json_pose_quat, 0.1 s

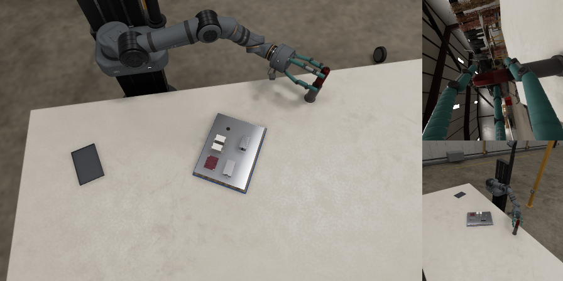R 373 776 148, 71 71 2, 36 -34 -87, 80. Base. Camera 935 288 1002, -40 4 -92, 14 99 -2
{"arm": {"position": [0.373, 0.776, 0.148], "rotation": [0.565, -0.695, 0.092, -0.435], "gripper": 0.080}, "base": [0.000, 0.000, 0.000]}

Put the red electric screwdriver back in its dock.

{"arm": {"position": [0.368, 0.770, 0.148], "rotation": [0.565, -0.696, 0.091, -0.435]}}
